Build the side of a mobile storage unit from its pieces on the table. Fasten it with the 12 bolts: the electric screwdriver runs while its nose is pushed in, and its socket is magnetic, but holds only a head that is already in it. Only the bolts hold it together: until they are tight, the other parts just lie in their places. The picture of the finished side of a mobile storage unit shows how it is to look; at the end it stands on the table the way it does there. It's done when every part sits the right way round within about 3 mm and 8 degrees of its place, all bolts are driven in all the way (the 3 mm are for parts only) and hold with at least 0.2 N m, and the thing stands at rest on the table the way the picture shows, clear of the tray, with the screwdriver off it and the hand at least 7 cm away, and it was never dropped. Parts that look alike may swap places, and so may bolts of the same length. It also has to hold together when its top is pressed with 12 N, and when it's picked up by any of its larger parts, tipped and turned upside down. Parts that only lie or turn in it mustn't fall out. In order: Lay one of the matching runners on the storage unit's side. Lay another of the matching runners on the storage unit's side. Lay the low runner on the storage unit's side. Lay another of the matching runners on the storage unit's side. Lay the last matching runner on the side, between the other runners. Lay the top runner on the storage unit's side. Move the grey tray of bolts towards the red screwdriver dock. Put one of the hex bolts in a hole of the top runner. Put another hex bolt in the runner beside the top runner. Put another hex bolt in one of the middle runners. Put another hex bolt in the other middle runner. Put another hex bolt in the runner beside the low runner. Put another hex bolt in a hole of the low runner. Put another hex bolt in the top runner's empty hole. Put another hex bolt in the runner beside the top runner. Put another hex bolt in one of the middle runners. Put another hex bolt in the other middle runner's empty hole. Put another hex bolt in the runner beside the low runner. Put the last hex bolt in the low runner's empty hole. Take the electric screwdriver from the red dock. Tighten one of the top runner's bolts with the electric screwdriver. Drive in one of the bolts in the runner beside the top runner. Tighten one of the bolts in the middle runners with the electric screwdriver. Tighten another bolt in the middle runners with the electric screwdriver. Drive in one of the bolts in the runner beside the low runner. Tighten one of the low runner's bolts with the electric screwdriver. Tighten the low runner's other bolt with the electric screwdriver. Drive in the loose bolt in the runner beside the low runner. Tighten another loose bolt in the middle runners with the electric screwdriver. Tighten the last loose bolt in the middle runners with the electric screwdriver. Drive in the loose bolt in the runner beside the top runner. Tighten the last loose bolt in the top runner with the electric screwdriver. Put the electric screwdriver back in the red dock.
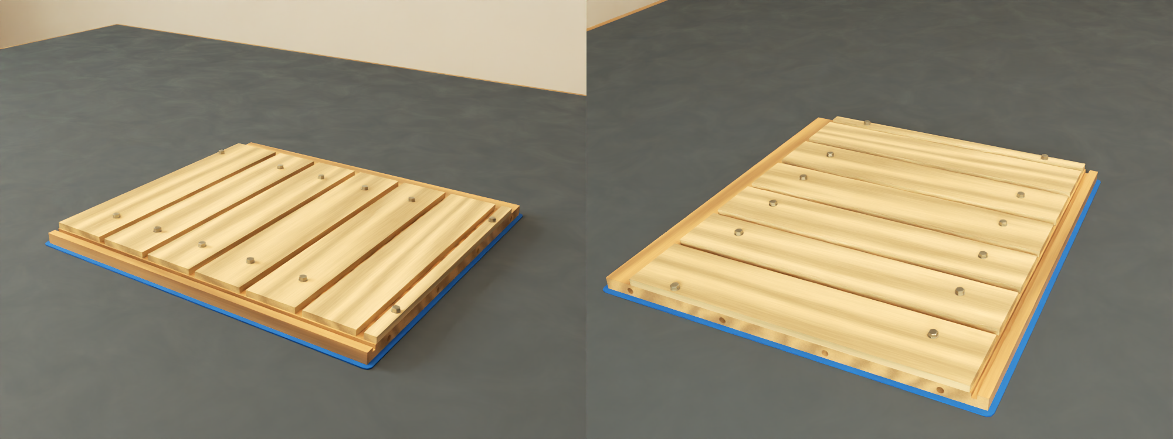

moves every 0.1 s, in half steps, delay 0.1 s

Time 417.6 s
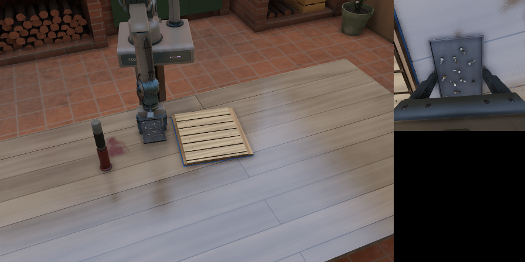C541 R450772562500600498402500480096e446626579

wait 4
R499504502500500500514
hold
hold
hold
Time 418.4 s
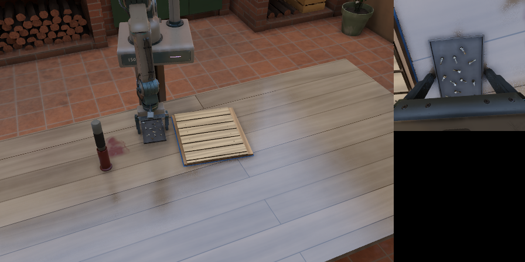C541 R450772562500600498402500480110e446627578

hold
hold
hold
R500502500
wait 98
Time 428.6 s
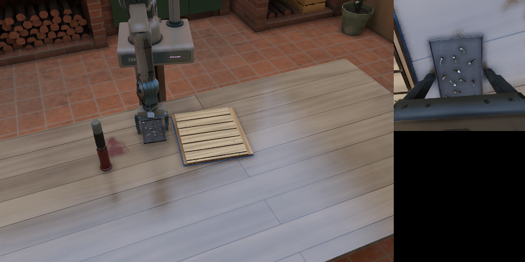C541 R450772562500600498402500480110e446627578

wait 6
R500500500
R500496500
R501484498503498500500
R502474497506496502496
R504468488514490505500e475484507
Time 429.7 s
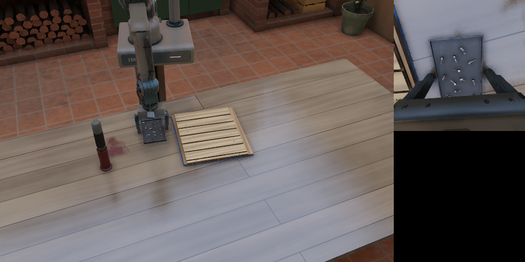C541 R450770562500600500402500480110e445624580

R508462481524484507482
R506464477532480510500
R509470477536476511473
R512480476535474512500
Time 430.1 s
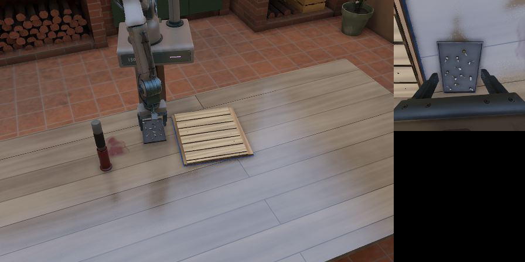C541 R451762558493598518406499467074e440626579

R508486474536476515472
R507494476533476518500
R507502476532476520480
R507510473532474520500
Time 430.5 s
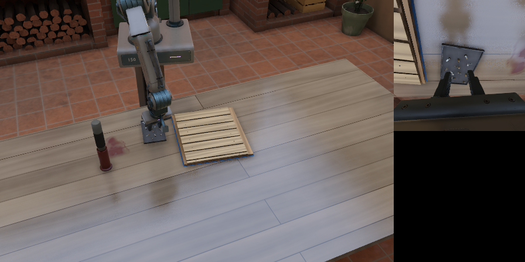C541 R453759552476589540414499450020e447638573

R506516470533474523495
R505522472530476523500
R504526476524480522500
R501522484516484516500
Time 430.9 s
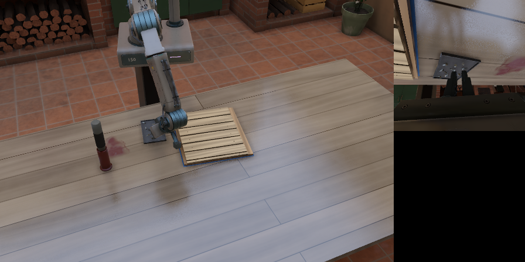C541 R455763545454572553424500435009e458660569

R501512491508490510500
R500504497504496505500
hold
hold
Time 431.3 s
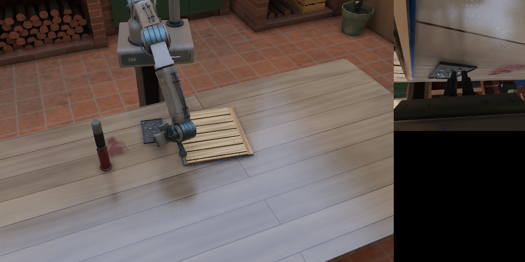C541 R455765544447565554428499430009e461666569

R500500500
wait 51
R497502500
R494502505
R490504510
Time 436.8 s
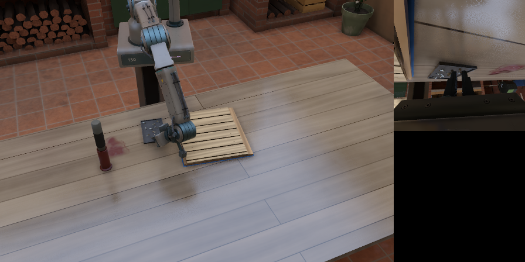C541 R455766544447565554428499430009e460666569

R488504511
R486504512
R486504512
R489504509
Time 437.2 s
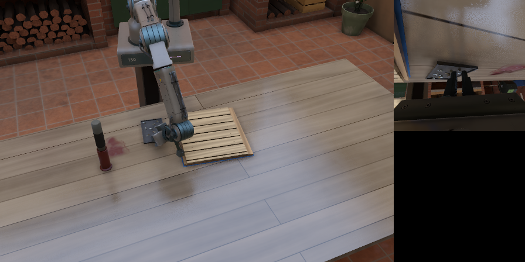C541 R452767547447565554428499430009e459664569

R491502506
R495504504
R498506503
R499506502
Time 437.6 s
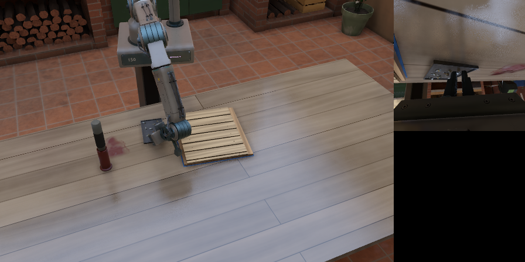C541 R450768548447565554428499430009e458664569

R499504502
R499504502
R498504503
R497504500
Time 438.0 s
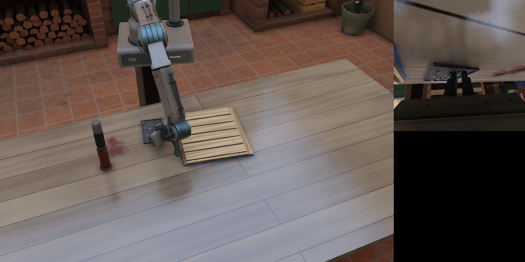C541 R450769548447565554428499430009e458664569

R498504499
R500502500
hold
hold
hold
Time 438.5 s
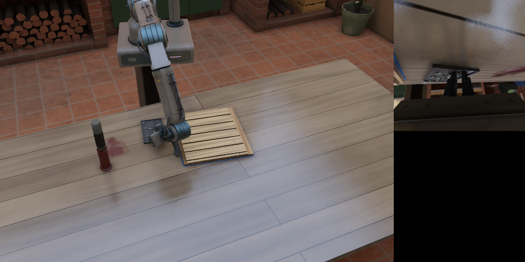C541 R450769548447565554428499430009e458664569

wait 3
R500502500498500499497
hold
hold
R500502500500500500497
hold
hold
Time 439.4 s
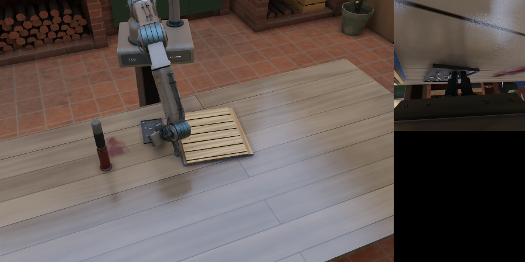C541 R450769548447566554428499430006e458664569

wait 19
R500498500
R502494501498500499500
R513480499496500495500
R528468495490498490500
R552462488483498483500
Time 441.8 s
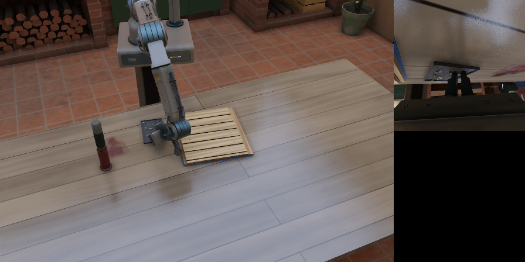C541 R452766548449568552428499430006e458658569

R574464481477500477500
R589472474472500471500
R598482471468500468500
R603490472467498467500
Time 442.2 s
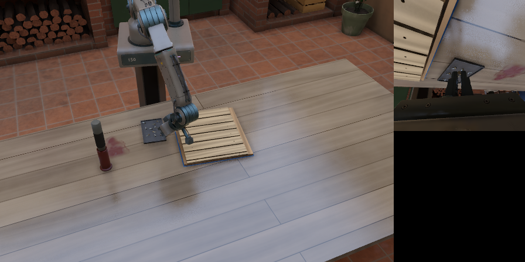C541 R468759543462585537429499430006e460644573

R604494473467498467500
R604496470468500465500
R602496466466500464500
R605500468466498464500e508482510
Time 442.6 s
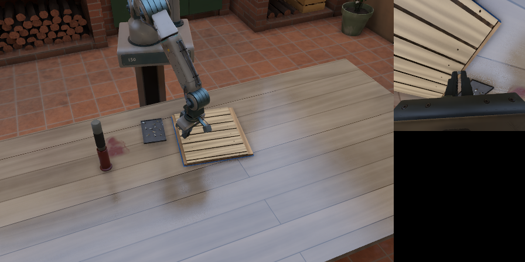C541 R491758537485598514429500429006e462637577

R611502470466498464500
R611504470466500464500
R607506469465500466500
R604506470465498466500
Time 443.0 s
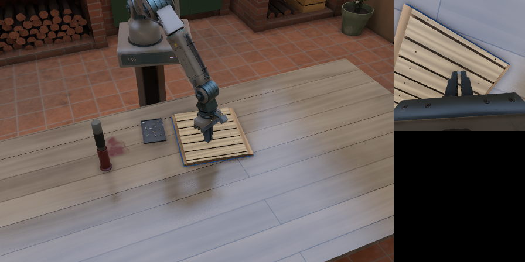C541 R515759530511599489430500429006e468636579

R603508472468498465500
R587514473473498472500
R565520477479500478500
R537518485486500485500
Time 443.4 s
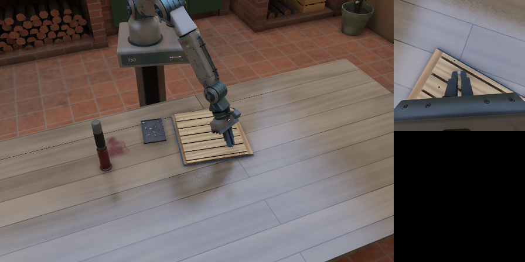C541 R536761525533589469431501428006e479640582

R515516493
R503510495497500498500
hold
hold
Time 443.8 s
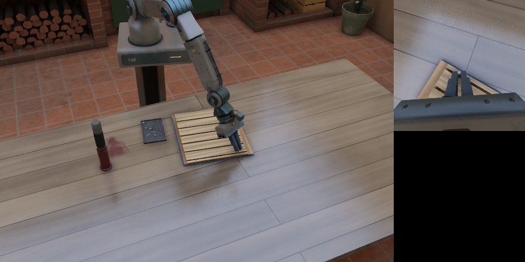C541 R539764523537586465431501428006e481643582

hold
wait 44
R500502500
R500504500
R502506501
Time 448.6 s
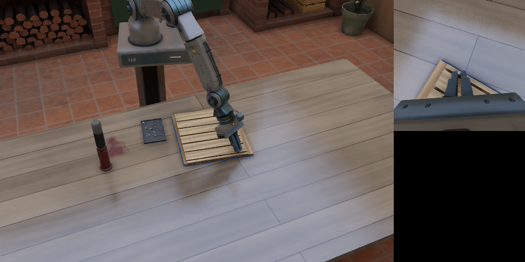C541 R539764523537586465431500428006e481643582

R502504501
R502504501
hold
R500502500
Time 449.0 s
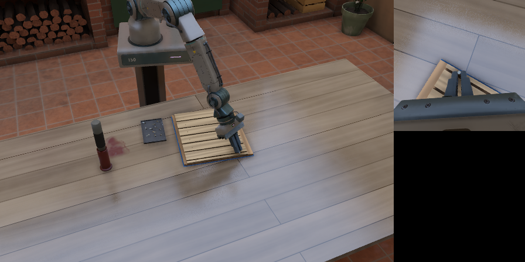C541 R540765523537586465431500428006e482644582

R500502500
R500504500
R498502499
R498502499
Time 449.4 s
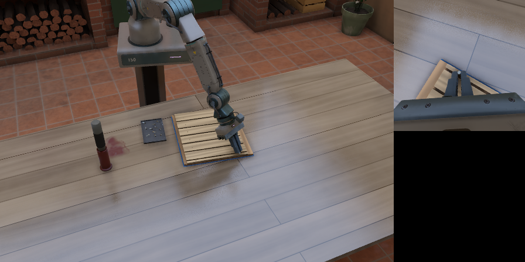C541 R540766523537586465431500428006e482645582

hold
R500504500
R497504500
R497506500
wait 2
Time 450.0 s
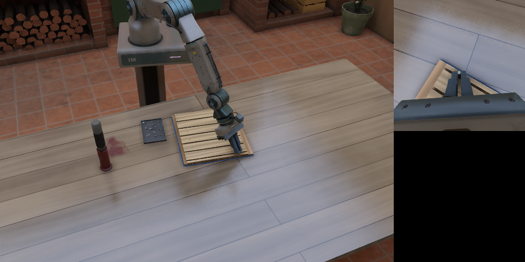C541 R539766523538585464431501428006e482645582

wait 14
R499504502
R499502502
R497500500
hold
hold
hold
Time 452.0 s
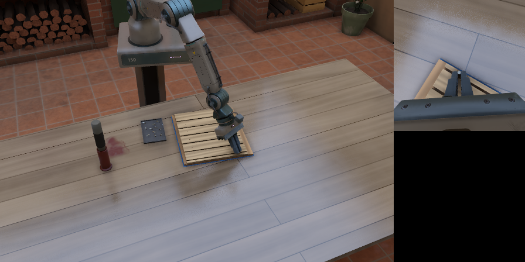C541 R539766523537586465431500428006e481644582

R500500500
R501502498
hold
hold
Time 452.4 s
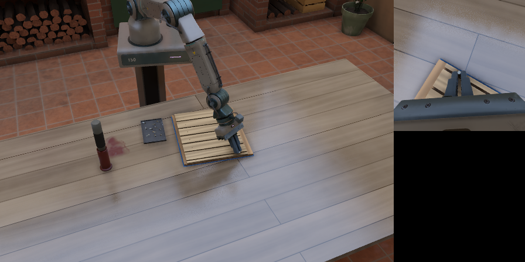C541 R539766523537586465431500428006e481645582

hold
R499502502
hold
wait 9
R498500499500500500504
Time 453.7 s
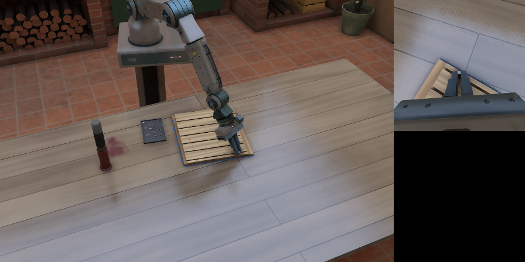C541 R539766523537586465431500428006e482645582

hold
R500500500
hold
hold
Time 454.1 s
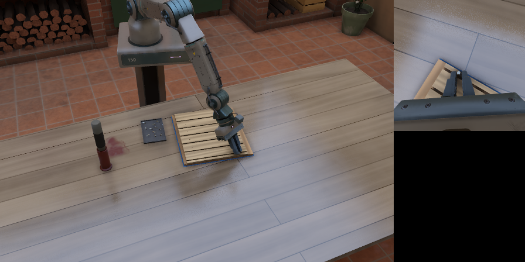C541 R539766523537586465431500428010e482645582

hold
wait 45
R500498500
R498496499
R489488505502500504500
